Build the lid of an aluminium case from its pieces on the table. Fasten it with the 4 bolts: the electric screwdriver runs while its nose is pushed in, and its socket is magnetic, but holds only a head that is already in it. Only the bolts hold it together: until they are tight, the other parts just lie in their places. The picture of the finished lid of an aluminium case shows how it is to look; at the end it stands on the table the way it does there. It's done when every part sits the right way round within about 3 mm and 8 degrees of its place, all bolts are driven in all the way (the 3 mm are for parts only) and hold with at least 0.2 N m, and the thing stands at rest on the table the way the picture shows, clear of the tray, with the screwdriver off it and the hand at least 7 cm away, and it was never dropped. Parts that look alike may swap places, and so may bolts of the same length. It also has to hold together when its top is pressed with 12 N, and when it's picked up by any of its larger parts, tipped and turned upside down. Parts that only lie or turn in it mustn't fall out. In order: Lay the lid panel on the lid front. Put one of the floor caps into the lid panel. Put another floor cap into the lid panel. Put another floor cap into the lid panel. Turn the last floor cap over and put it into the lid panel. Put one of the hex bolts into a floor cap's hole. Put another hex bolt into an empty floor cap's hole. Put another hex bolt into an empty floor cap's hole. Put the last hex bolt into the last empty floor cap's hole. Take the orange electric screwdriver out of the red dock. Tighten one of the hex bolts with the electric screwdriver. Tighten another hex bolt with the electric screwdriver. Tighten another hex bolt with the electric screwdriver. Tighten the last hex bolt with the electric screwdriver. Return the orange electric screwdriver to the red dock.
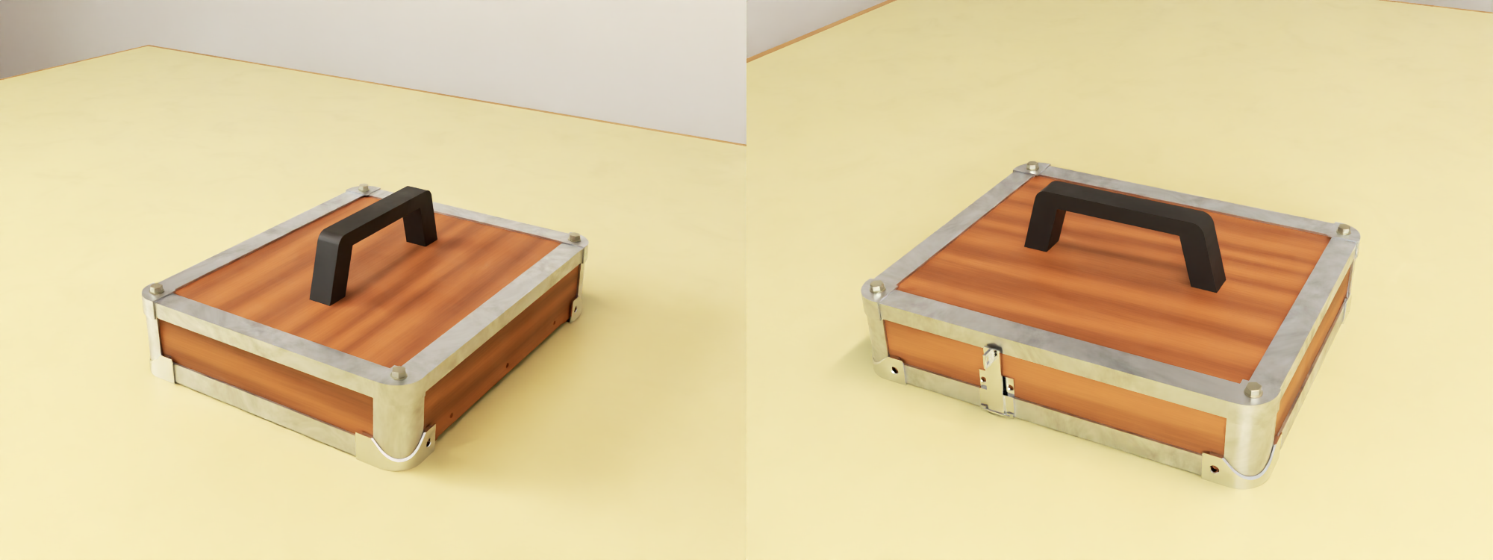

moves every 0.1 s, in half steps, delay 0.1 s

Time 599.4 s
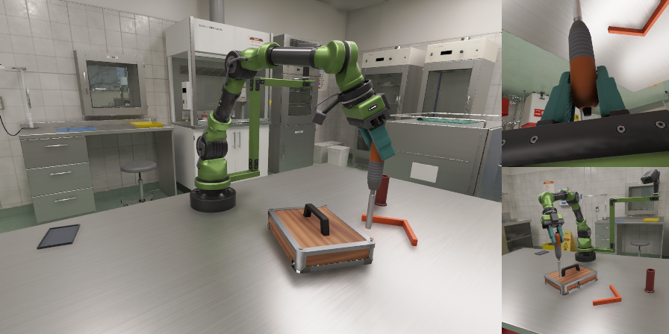C515 R576529395550586501497500600030e494476452

R502514502
R500504500
hold
hold
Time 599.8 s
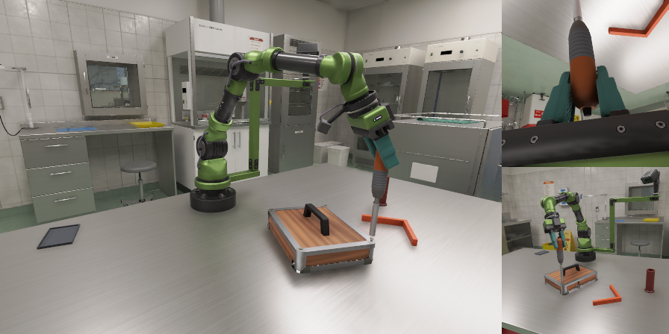C515 R577532395551586501498500600030e495476452

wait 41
R500500502
R503504504
R503508506
R503510504
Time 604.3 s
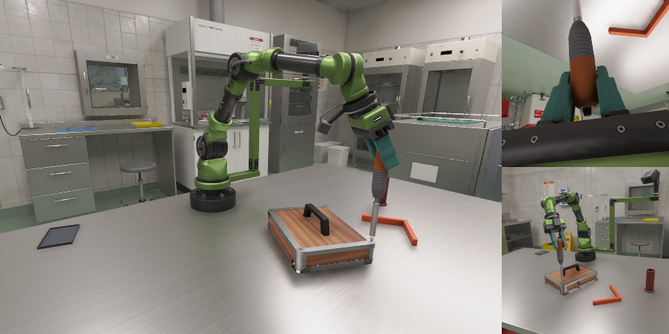C515 R577533396551586501498500600030e495476452

R500508500
R500506500
hold
R500504500
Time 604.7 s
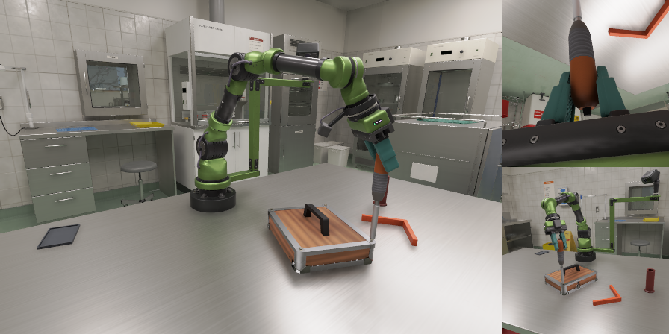C515 R577534396550586501498500600030e495476452

hold
hold
Re492500491
R500504500
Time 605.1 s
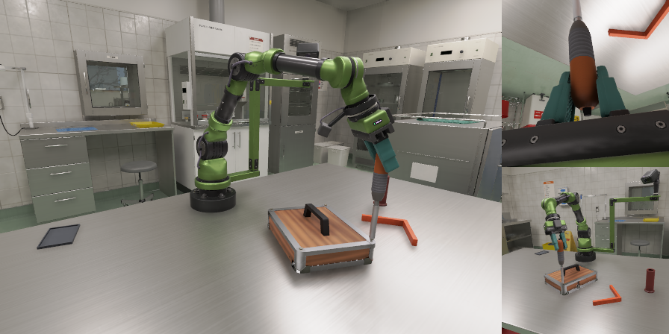C515 R577534396550586501498500600030e494476451

R500506500
R500508500
R500510500
R500510500
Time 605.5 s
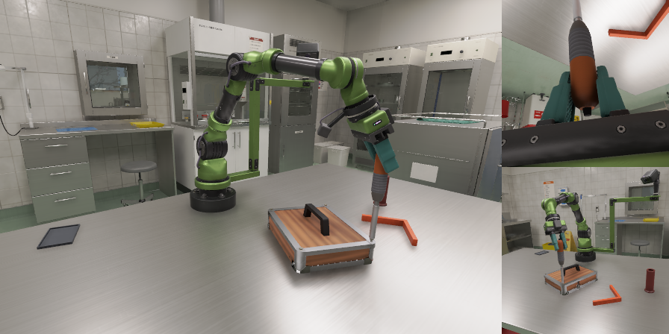C515 R577534396550586501498500600030e494476451

R500512500
R502510502
R500510502
R500510502
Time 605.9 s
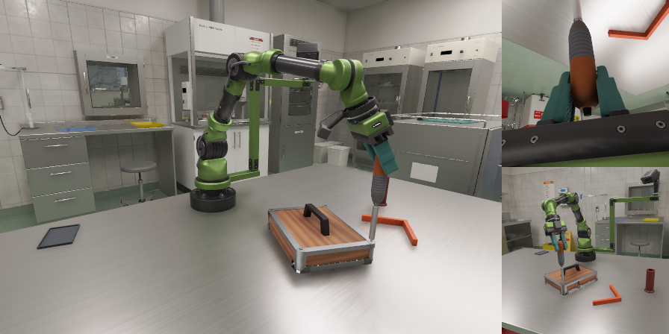C515 R577535396550586501498500600030e494476451

R500512500
hold
R500512500
R500512500
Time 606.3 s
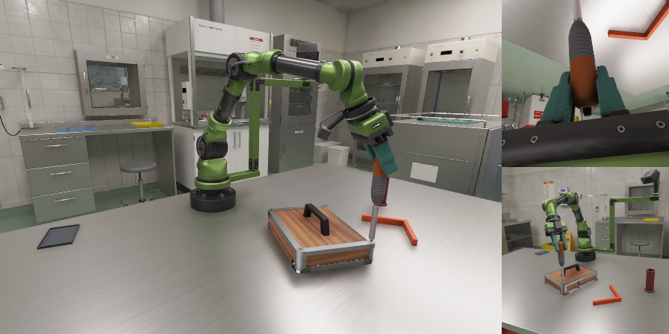C515 R577536396551586501498500600030e494476451

R500512500
hold
R500512500
hold
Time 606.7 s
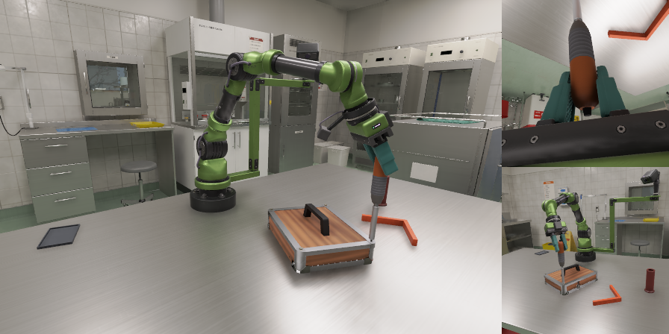C515 R577536396551586501498500600030e494476451

hold
R500512500
R500514500
hold
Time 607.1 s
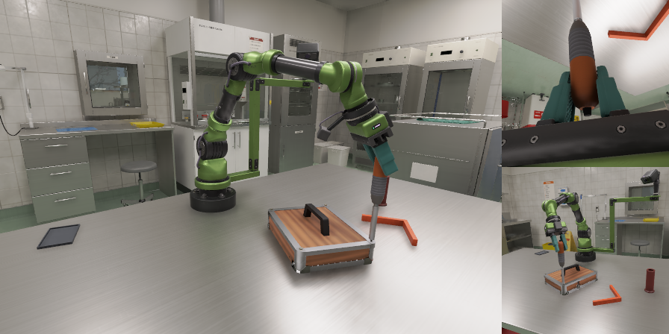C515 R577536396551586501498500600030e494476451

hold
hold
hold
hold
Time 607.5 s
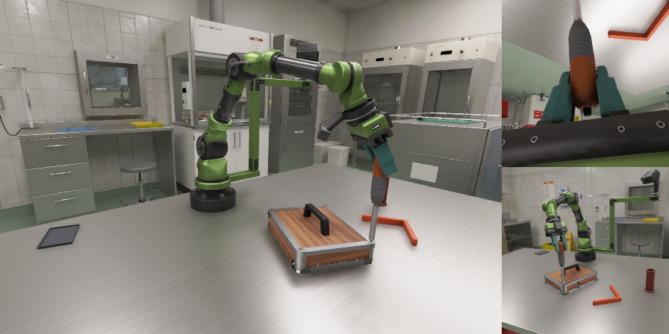C515 R577536396551586501498500600030e494476451

R502514500
hold
hold
hold
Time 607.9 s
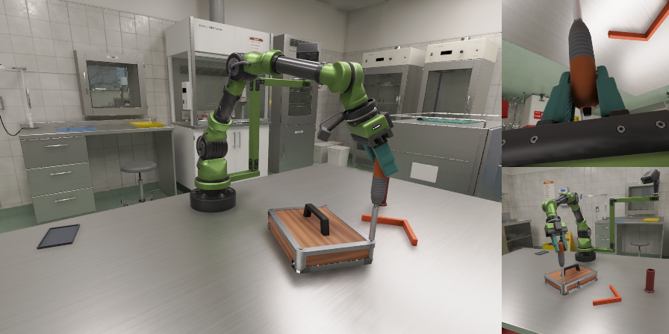C515 R577536396550586501498500600030e494476451

hold
hold
R500514500
hold
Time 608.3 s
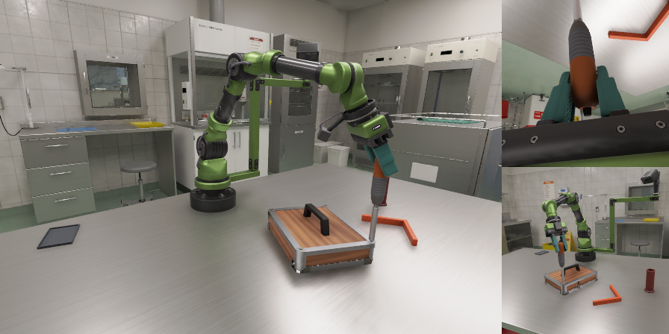C515 R577537396550586501498500600030e494476451

hold
hold
hold
hold
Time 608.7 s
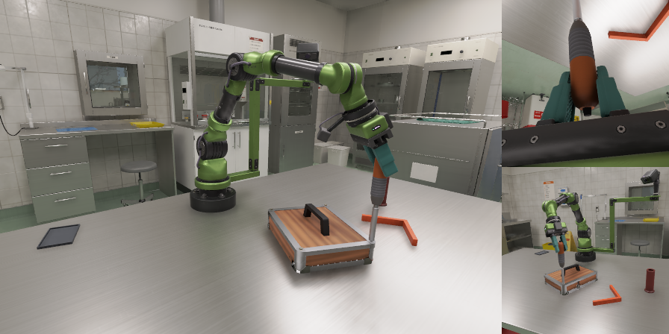C515 R577537396551586501498500600030e494476451

hold
R500510500
hold
hold
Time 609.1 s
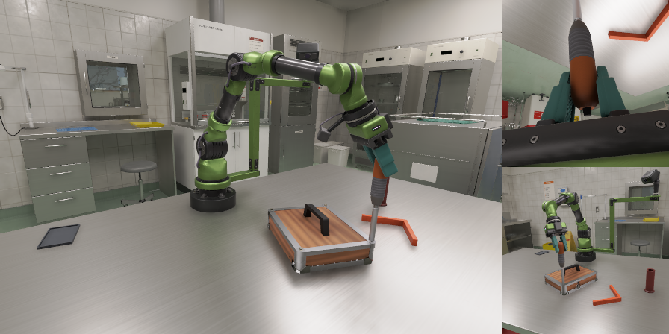C515 R577537396551586501498500600030e494476451

R500512500
hold
hold
hold
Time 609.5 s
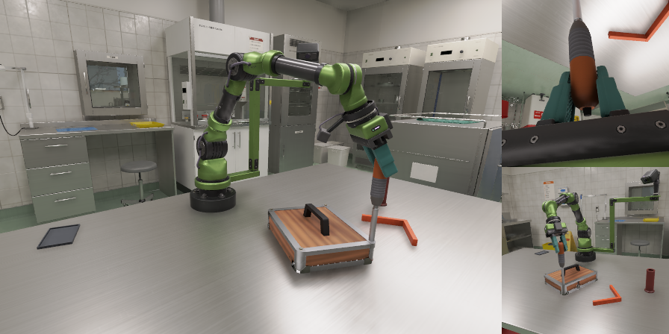C515 R577537396551586501498500600030e494476451

R502512500
hold
R500512500
R500514500
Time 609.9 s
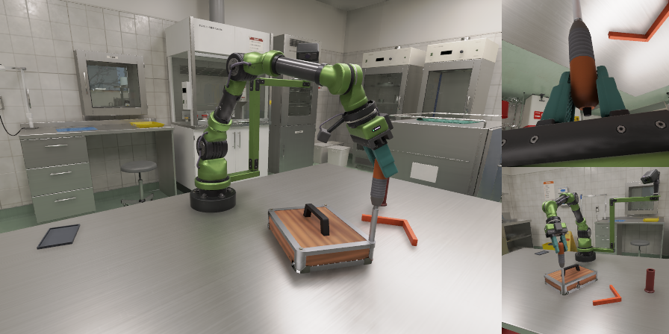C515 R577537396550586501498500600030e494476451

hold
hold
hold
hold
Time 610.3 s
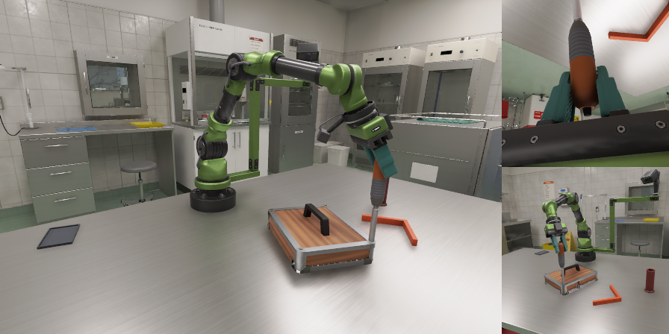C515 R577537397551586501497500600030e494476451

R500514498
hold
hold
hold
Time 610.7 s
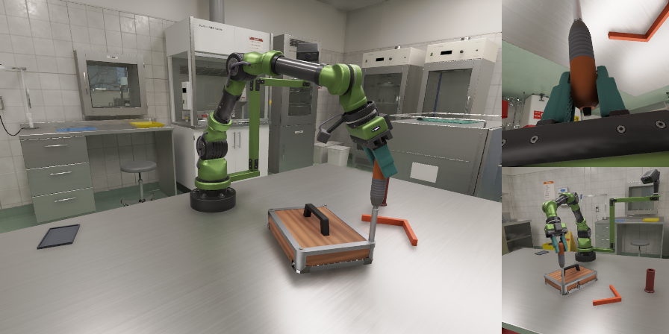C515 R577537396551586501498500600030e494476451

hold
hold
Re482506477
hold
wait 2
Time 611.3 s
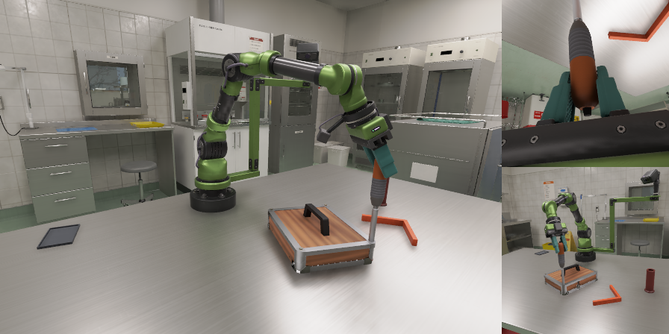C515 R577537396551586501498500600030e491477448

hold
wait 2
R500508500500498500500
R500502500500494500500
R502500500
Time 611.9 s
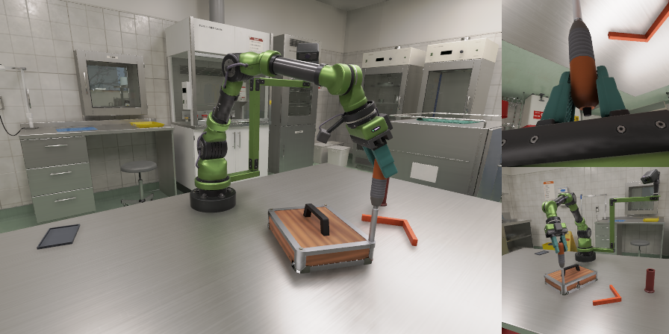C515 R577537396551586502496500600030e491477448

R502500500
R500500500
R500498500
R500496500
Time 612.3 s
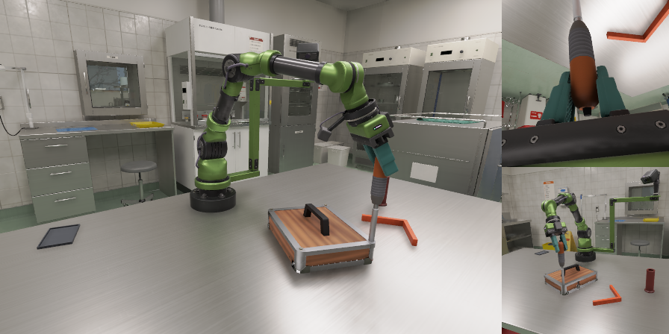C515 R577536396551586502495500600030e491477448

R500494500
R500490500
R500488500
hold
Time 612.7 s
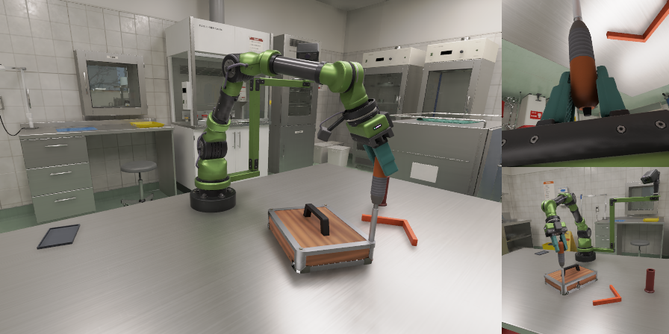C515 R577535396551586502495500600030e491477448

hold
hold
R500498500
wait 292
R500492500
R500484500
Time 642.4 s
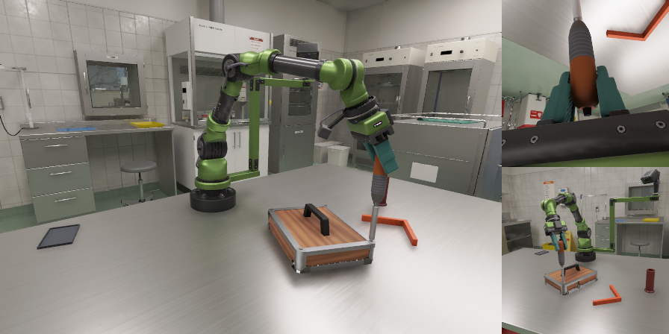C515 R577535396551586502495500600030e491477448

R506470509
R512454522
R521444541
R532446560
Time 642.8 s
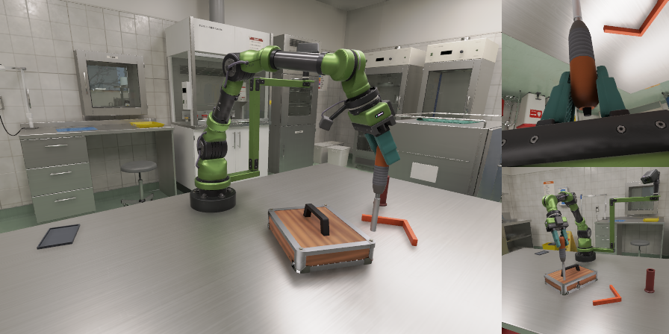C515 R579527400551586502495500600030e492475451

R540450572
R541456578
R544464582
R546470584
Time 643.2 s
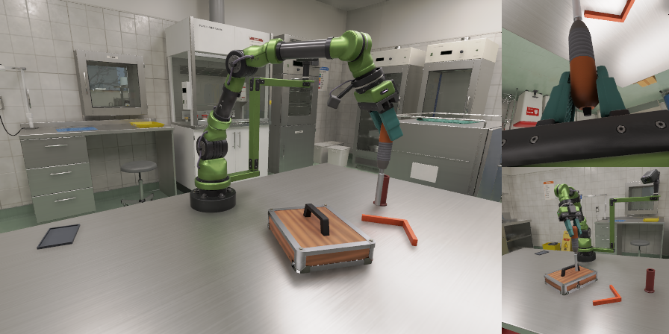C515 R586518414550586502495500600030e493473457

R545474586
R545478586
R544482584
R544484584
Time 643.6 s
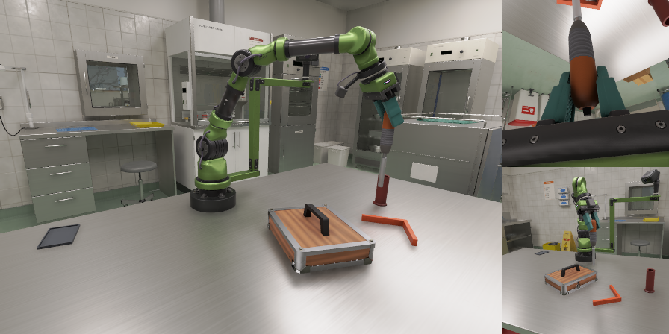C515 R598512435550586502495500600030e498472465

R547486586502500500500
R547490587
R547494586
R547494586
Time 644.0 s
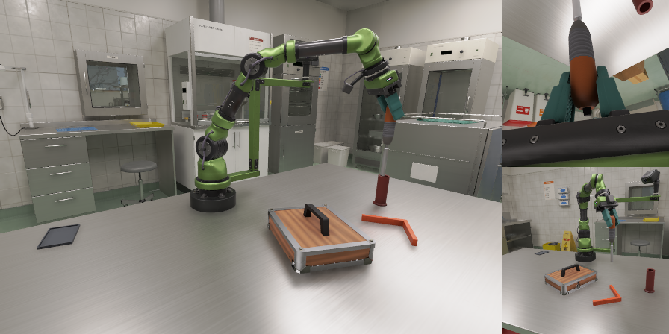C515 R608510454550586503495499600030e505475470

R547498586
R547500587
R547504587
R547510587
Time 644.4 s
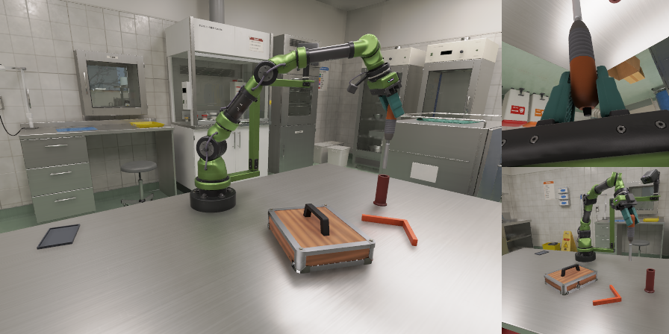C515 R618510473550586503495499600030e515481477

R541520578
R535528563
R526530544
R512526522
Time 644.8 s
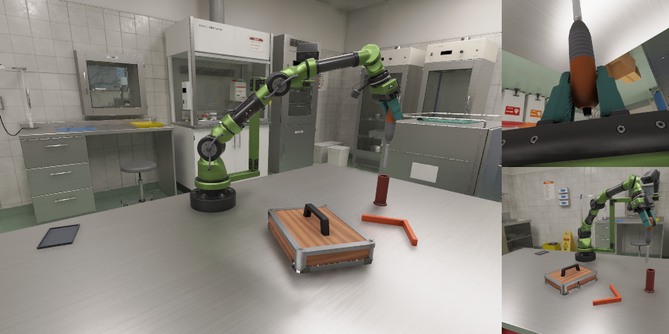C515 R627515488550586503495499600030e523488484

R503516508
R500504502
hold
hold
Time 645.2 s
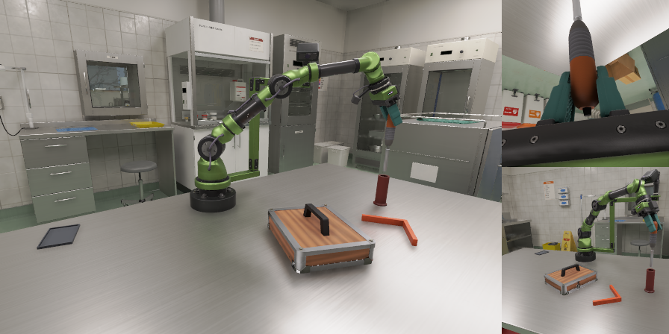C515 R628518490550586503495499600030e523488484

hold
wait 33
R500506498
R500516498
R502526498
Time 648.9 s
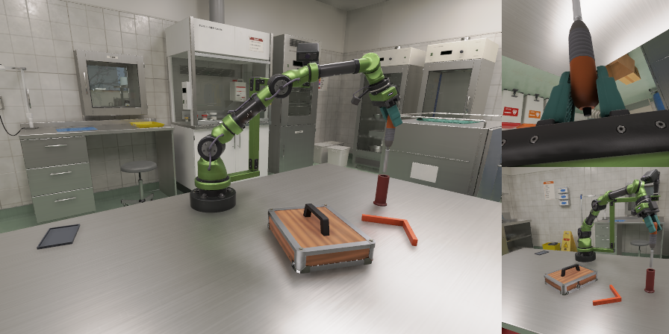C515 R628520490550586503495499600030e523487483

R502536498
R500556498
R498574500
R498582500
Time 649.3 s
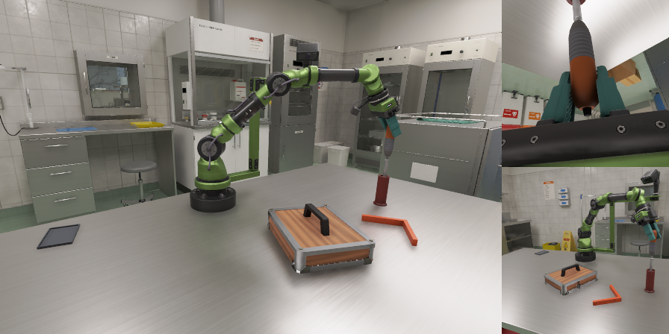C515 R628532490551586503495499600030e521485482

R498582500
R500566500
R500546500
R500526500
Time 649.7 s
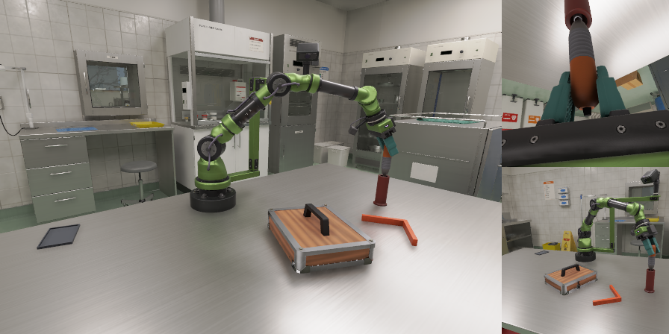C515 R628547490551586503495499600030e522486481

R498518500500500500518
hold
hold
R502502498
